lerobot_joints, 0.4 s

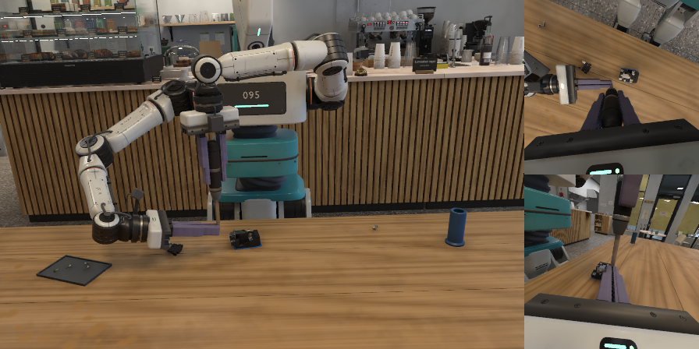R joints 59 44 -82 70 -25 79 -109, 427 -93 70, -33 92 -20, 94 34 0, 2. L joints 117 -4 -102 74 -60 85 -76, 424 -82 209, -1 0 -100, -50 86 1, 31. Torso joints 285. Base. Camera 1406 72 552, -94 -4 -33, -3 100 -4
{"right_j1.pos": 59.4, "right_j2.pos": 44.2, "right_j3.pos": -82.1, "right_j4.pos": 70.2, "right_j5.pos": -24.8, "right_j6.pos": 78.8, "right_j7.pos": -108.6, "right_grip.pos": 2, "left_j1.pos": 116.6, "left_j2.pos": -4.0, "left_j3.pos": -102.0, "left_j4.pos": 74.2, "left_j5.pos": -60.2, "left_j6.pos": 85.4, "left_j7.pos": -75.9, "left_grip.pos": 24, "t1.pos": 284.9, "forward.pos": 0.0, "left.pos": 0.0, "turn_left.pos": 0.0}

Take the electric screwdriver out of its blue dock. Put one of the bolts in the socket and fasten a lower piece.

{"right_j1.pos": 59.3, "right_j2.pos": 44.1, "right_j3.pos": -82.0, "right_j4.pos": 70.2, "right_j5.pos": -24.4, "right_j6.pos": 79.1, "right_j7.pos": -108.7, "right_grip.pos": 2, "left_j1.pos": 117.0, "left_j2.pos": -3.6, "left_j3.pos": -101.7, "left_j4.pos": 74.5, "left_j5.pos": -60.3, "left_j6.pos": 85.3, "left_j7.pos": -75.9, "left_grip.pos": 16, "t1.pos": 284.9, "forward.pos": 0.0, "left.pos": 0.0, "turn_left.pos": 0.0}
